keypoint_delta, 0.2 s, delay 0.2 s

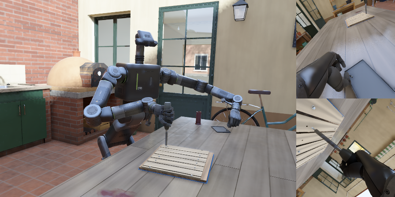R 100 259 1041, -3 10 -99, 99 14 -2, 0, tips 36 63 102, 20 36 69, 5 35 70, -9 31 65, -22 30 62. L 576 405 1512, -29 96 0, 17 5 98, 7, tips 17 -31 106, 18 -63 108, 7 -43 74, -10 -40 66, -21 -39 60. Base. Camera 1198, 0 14 99, 100 -3 0

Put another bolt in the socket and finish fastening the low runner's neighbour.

R499504500499499499499499499t499502499i502510486m501507487r498512489l499511485 L504501509509502493509502502t500500500i500500500m500500500r500500500l500500500 B500500500
